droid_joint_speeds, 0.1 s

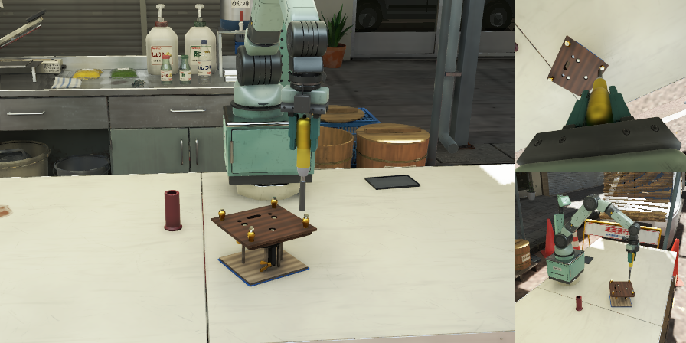R joints -7 32 -2 90 1 57 24, 523 18 303, 2 0 -100, 33 94 0, 34. Camera 1838 -210 707, -94 9 -33, 9 100 1

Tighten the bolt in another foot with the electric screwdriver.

[-0.04, 0.00, 0.00, 0.01, 0.00, -0.01, 0.04, 1.00]
